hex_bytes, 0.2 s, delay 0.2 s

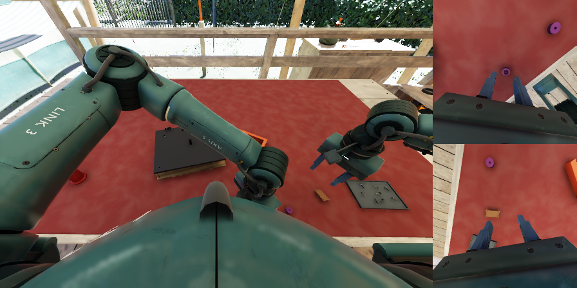R 324 387 209, 0 100 0, -58 -1 81, 54. L 93 438 137, 0 100 0, 49 0 -87, 36. Base. Head 0 50. Camera 486, 0 77 64, 100 0 0

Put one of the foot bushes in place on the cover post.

7CF76C8EE8007FF95C83380480380F800800800ABA800800800800800
